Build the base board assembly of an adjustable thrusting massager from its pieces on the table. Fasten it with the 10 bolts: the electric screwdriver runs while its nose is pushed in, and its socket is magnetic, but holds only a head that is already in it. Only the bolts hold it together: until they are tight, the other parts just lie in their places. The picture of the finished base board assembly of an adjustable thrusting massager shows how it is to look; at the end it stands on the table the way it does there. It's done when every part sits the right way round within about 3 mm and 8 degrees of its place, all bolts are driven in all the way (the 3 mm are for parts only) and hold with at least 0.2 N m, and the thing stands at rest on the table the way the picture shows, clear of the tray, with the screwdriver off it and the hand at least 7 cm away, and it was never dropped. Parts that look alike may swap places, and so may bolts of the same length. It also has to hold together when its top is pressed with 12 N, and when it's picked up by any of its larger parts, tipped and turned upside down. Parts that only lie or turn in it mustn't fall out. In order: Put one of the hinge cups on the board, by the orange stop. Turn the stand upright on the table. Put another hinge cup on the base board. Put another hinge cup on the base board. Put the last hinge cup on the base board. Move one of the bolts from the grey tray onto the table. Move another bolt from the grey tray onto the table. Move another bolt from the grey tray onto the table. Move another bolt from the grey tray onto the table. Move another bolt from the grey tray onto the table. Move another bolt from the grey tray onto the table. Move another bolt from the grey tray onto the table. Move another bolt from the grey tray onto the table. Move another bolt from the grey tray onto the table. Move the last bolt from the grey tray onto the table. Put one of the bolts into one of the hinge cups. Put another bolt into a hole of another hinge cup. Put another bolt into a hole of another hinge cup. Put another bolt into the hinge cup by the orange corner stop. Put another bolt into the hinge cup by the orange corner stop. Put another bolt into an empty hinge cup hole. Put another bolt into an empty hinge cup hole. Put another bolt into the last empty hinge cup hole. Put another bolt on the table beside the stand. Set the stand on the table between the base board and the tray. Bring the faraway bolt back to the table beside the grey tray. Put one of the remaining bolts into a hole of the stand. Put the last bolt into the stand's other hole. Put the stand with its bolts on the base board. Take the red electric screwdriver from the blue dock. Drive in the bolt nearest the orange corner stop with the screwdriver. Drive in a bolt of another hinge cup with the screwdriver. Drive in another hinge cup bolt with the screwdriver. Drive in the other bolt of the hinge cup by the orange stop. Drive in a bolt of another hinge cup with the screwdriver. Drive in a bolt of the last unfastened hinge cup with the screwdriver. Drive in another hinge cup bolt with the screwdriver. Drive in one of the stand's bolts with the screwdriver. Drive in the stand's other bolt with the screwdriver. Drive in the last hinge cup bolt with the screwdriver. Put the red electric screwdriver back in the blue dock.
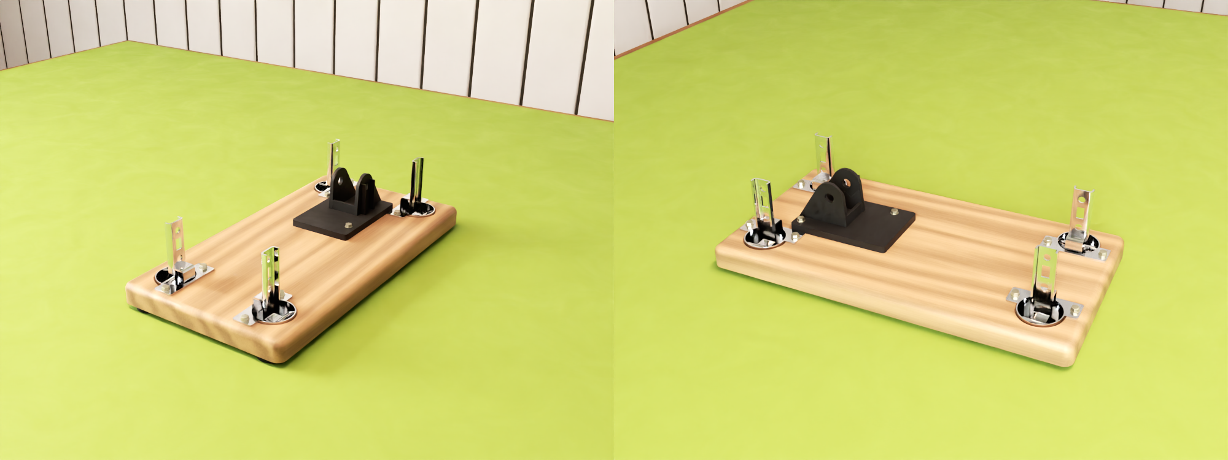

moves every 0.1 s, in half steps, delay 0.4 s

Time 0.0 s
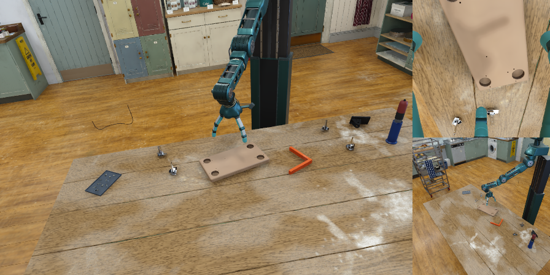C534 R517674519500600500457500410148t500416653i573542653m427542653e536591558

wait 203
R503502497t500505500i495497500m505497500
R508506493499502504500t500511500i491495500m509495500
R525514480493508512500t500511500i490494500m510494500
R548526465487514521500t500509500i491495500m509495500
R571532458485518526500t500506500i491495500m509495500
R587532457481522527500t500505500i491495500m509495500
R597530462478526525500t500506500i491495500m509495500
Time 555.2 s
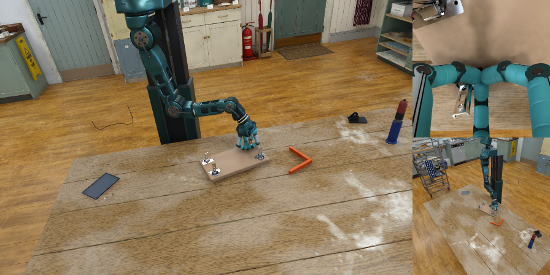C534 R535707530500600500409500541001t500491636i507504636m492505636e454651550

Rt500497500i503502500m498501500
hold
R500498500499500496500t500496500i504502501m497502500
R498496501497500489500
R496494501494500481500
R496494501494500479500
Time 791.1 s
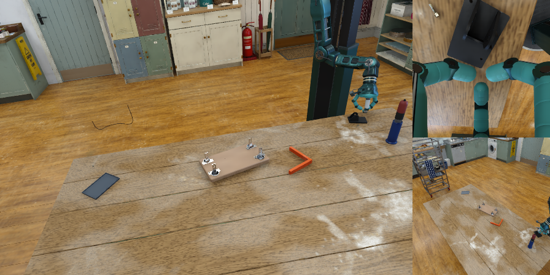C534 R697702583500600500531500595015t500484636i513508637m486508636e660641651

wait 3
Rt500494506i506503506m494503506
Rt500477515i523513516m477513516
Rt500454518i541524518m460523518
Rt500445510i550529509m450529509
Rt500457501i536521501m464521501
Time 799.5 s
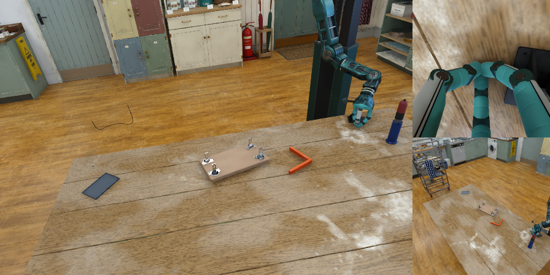C534 R683710564487598484564520574000t500493653i505503652m495503652e667637639

R501482502
R511474509
R525468520
R520476517
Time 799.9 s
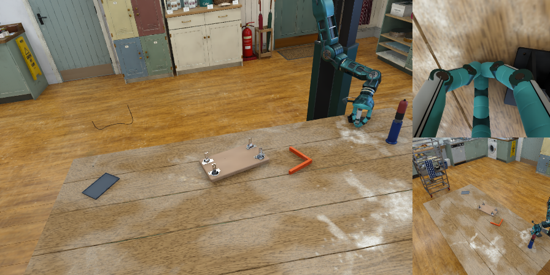C534 R683710565487598484564520574000t500493653i505503652m495503652e666637639

R509490508
hold
Ri487492491
hold
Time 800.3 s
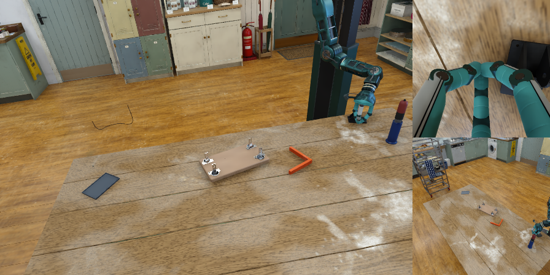C534 R685705567487598484564521574000t500493653i505503652m495503652e666638641

hold
hold
hold
hold
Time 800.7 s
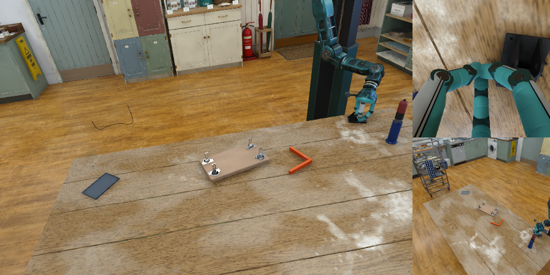C534 R686703568487598484564521574000t500494653i503502651m494503653e666638642

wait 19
R498496501
R498490501
R498480501
R500472500
R500476500
R500484500
hold
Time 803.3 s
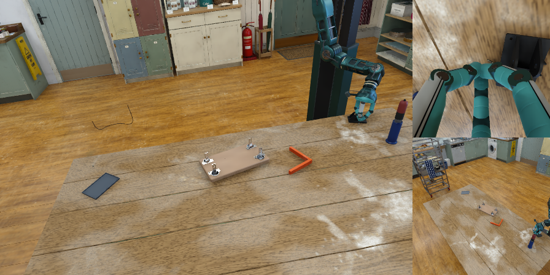C534 R686703568487598484564521574000t500494653i503502651m494503653e666638642

R500498500
hold
hold
hold
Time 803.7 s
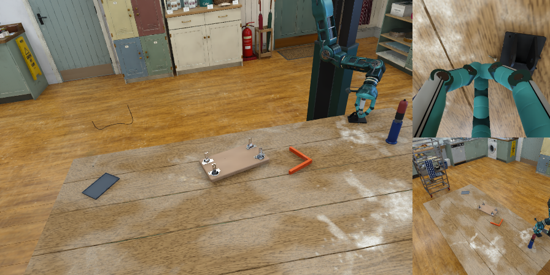C534 R686698568487598484564521574000t500494653i503502651m494503653e666639643

hold
B502500498
R496500499 B509500491
R484500496500504500500 B519500481
R470500492500508500500 B529499471
R464502490499508498500 B538499462
R465502494501508498500 B546498455
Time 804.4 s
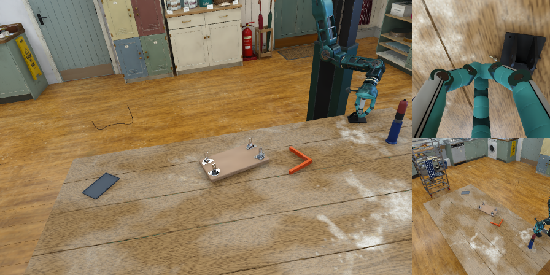C534 R685697567486598484564521574000t500494653i503502651m494503653e665639643

R470500497502508499500 B553498448
R475500499500506500500 B559497442
R477500501500506500500 B563496438
R480500502 B566496435
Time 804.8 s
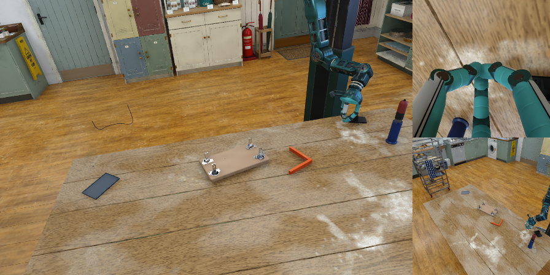C534 R658697558485598486574521564000t500494653i503502651m494503653e652639637

R486500502500502500500 B568496435
R490500503500502500500 B568496435
B566496436
R502498501 B563496438
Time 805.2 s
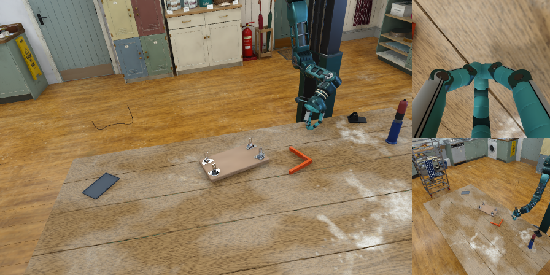C534 R609697550482598491587520545000t500494653i503502651m494503653e622639628

R509498502 B559497443
R513498500498498501500 B553497449
R518498497498494501500 B546498456
R521498494501494502500 B538498464
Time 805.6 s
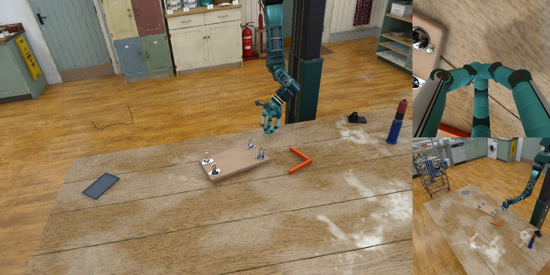C534 R557698550481598495594520526000t500494653i503502651m494503653e587639624

R524498491501494502500 B529499473
R528500487500492500500 B519499482
R531500486500492500500 B509499492
R531498486501492502500 B504499499
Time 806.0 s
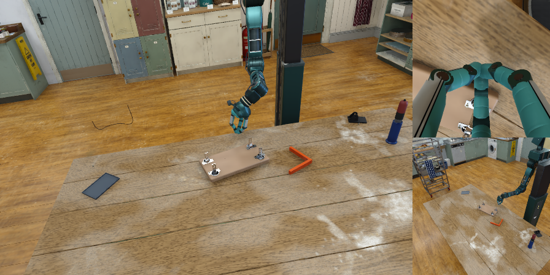C534 R523697556480598497597520514000t500494653i503502651m494503653e560639626

R529498487501492502500 B506499504
R522500489500494500500 B512499508
R512500490499496498500 B518499513
R508500491499496498500 B525500519
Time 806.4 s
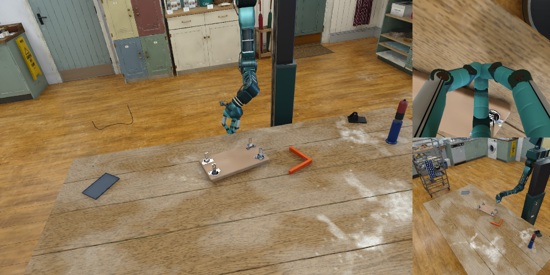C534 R517698557480598497597520515000t500494653i503502651m494503653e550639627

R512500492499494498500 B531500525
R515502493500494500500 B537500528
R513500496500496500500 B542501532
R513500494500496500500 B546501537
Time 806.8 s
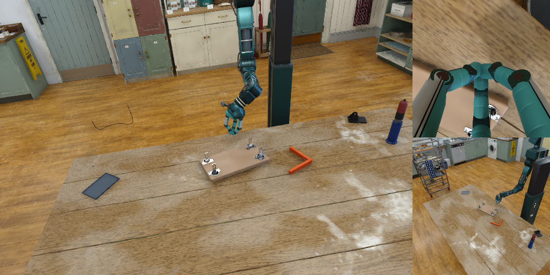C534 R518697554480598496595521521000t500494653i503502651m494503653e547638626

R511500495 B551502539
R507502496500498500500 B556502541
R506502498499498498500 B560503543
R506500498499498498500 B563503546
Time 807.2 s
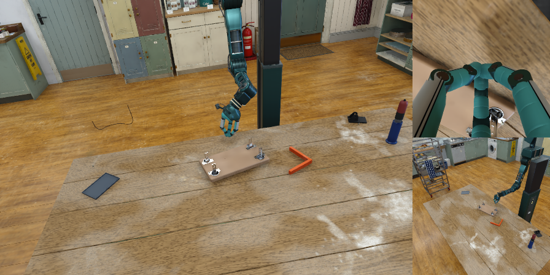C534 R513697550480598493592521532000t500494653i503502651m494503653e534638625

R508500498500496500500 B566504547
R506500498 B568504548
R504500499 B570504548
B572504547
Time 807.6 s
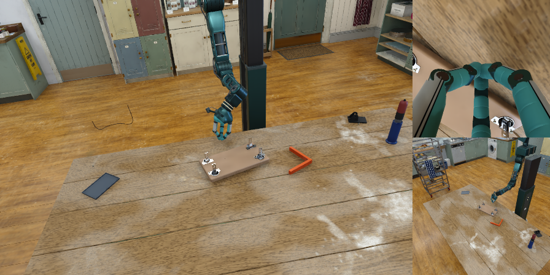C534 R502697544482598490587521545000t500494653i503502651m494503653e515638621

B574504548
B574504548
B573504548
B572504547
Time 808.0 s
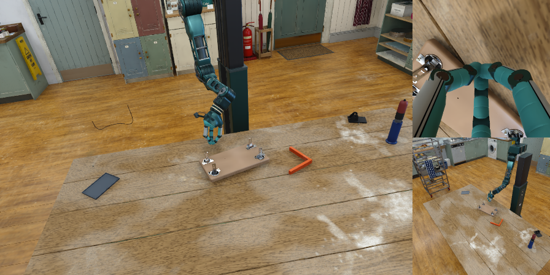C534 R490697536483598488579521558000t500494653i503502651m494503653e490638614

B571504546
R499500498 B570504545
R498500499 B568503544
R496500499500502500500 B565503541
